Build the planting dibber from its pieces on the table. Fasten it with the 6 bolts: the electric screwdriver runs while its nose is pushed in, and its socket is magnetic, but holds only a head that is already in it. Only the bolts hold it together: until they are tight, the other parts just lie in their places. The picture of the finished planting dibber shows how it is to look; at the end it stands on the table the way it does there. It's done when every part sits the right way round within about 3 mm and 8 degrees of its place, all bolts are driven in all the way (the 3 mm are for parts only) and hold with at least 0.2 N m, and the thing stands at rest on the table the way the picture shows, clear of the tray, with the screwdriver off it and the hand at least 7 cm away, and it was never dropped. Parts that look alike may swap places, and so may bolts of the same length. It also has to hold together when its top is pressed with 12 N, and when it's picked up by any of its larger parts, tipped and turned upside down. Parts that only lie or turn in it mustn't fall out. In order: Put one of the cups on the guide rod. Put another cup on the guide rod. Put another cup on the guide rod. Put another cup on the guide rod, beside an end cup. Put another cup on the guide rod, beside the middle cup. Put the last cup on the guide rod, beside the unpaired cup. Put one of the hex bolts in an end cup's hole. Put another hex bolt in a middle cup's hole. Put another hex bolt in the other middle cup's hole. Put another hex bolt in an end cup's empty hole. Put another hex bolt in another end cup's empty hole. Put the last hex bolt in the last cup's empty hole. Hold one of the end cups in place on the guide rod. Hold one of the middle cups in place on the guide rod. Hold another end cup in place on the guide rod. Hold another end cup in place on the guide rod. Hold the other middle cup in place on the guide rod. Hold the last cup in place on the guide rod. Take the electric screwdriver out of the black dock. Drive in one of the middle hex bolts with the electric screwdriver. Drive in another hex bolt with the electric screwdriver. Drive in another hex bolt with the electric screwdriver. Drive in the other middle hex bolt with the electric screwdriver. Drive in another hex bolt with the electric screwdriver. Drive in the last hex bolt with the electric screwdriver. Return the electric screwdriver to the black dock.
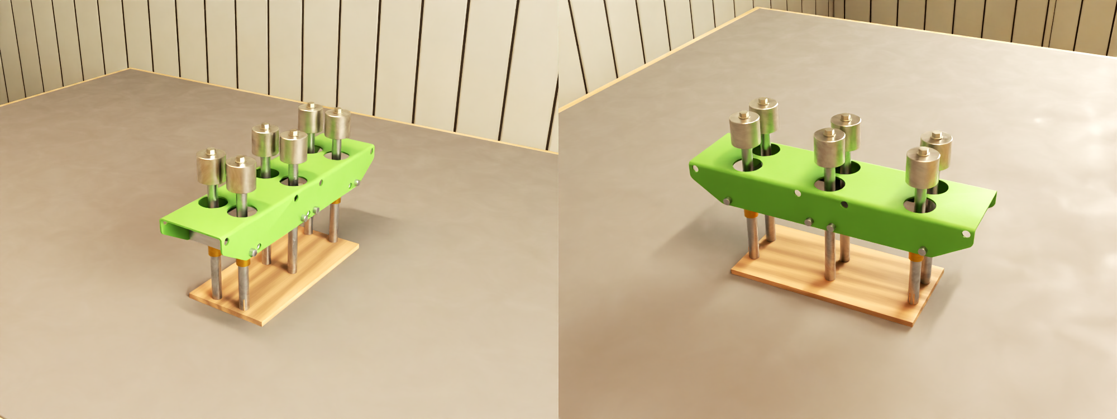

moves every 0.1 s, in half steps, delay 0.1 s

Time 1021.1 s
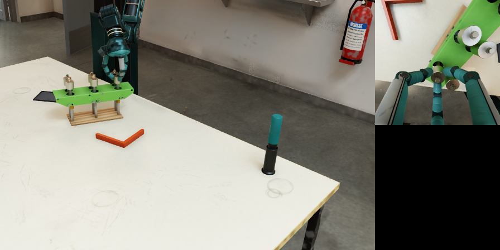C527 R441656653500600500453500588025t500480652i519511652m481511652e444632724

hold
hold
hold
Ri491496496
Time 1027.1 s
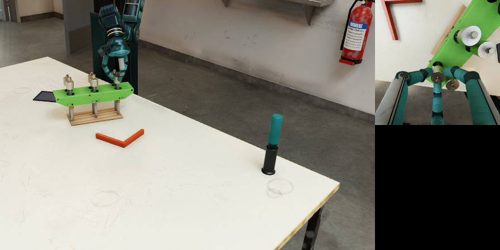C527 R441656653500600500453500588025t500480652i519511652m481511652e444632724

Ri490496496m509493496
Ri490496496m509493496
Ri490496496m509493496
Ri490496496m509493496
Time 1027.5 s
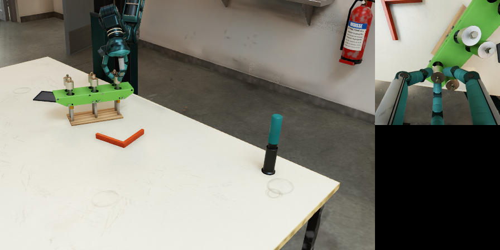C527 R441656653500600500453500588025t500480652i519511652m481511652e444632724

Ri490496496m509493496
Ri490496496m509493496
Ri490496496m509493496
Rt500505498i493497497m507495497
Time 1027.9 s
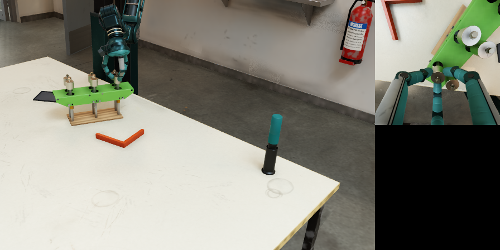C527 R441656653500600500453500588025t500480652i519511652m481511652e444632724

Rt500501499i498499499m502499499
Rt500499500i501500500m499500500
Rt500499500i501501500m499501500
Rt500498500i502501500m498501500
Rt500497500i502501500m498501500
Rt500493500i505503500m495503500
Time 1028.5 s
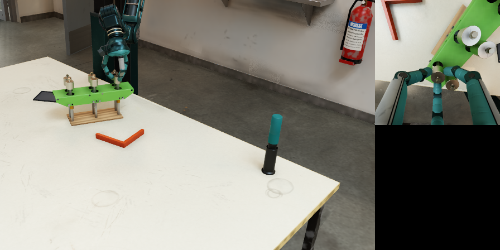C527 R441656653500600500453500588029t500478653i521512652m480512653e444632724

hold
Ri503502500
hold
hold
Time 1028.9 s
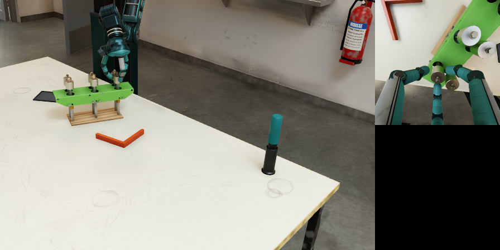C527 R441656653500600500453500588041t500471653i525514652m475514653e444632724

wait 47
R500496500
R501482502
R499466503
R498458501
